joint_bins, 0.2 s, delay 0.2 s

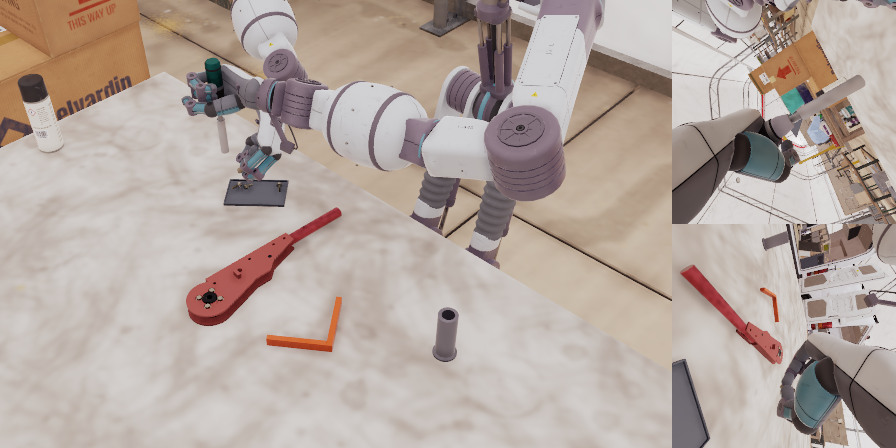R joints 46 71 -76 132 -13 -44 25, 523 -249 898, 65 -31 -69, 48 88 6, 0, tips 23 50 133, 27 68 135, 9 55 81. L joints 87 28 -96 112 -44 -22 31, 651 -239 1163, 88 -48 0, 48 87 -9, 0, tips 47 -76 128, 29 -50 81, 8 -50 80. Torso joints 546. Base. Camera 1337 900 1970, -52 -54 -66, -70 71 -3

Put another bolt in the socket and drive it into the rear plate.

126 130 131 123 107 153 127 0 128 128 128 128 127 128 128 128 127 128 128 128 128 128 128 128 0 128 128 128 128 128 128 128 128 128 128 128 128 128
